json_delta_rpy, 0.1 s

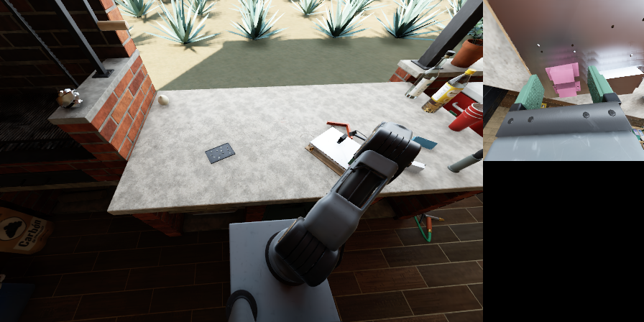R 444 -447 72, 0 1 -100, 51 -86 -1, 76. Base. Head -4 54. Camera 13 161 716, 59 -4 -81, -7 -100 0

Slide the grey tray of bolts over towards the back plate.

{"arm": {"position": {"x": -0.1, "y": -0.1, "z": 8.6}}}
